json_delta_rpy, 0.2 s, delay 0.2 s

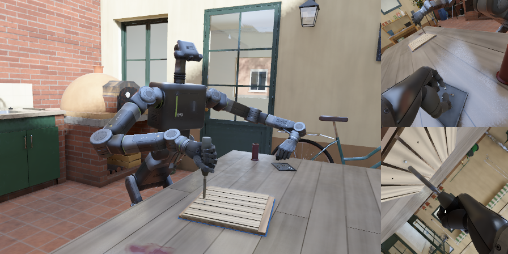R 591 -277 931, 90 -43 -10, 41 89 -21, 0, tips 35 64 103, 20 36 71, 6 34 71, -9 30 68, -21 28 66. L 358 475 791, -22 -11 -97, -20 98 -7, 7, tips 17 -31 107, 18 -63 108, 6 -43 74, -10 -40 66, -21 -39 60. Base. Camera 1284 -922 1198, -77 62 -14, 62 78 3

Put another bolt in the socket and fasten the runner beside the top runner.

{"right": {"thumb": {"thumb_x": 1.0, "thumb_y": -0.9, "thumb_z": 1.2}}, "left": {"position": {"x": -5.4, "y": -0.3, "z": -8.3}}}
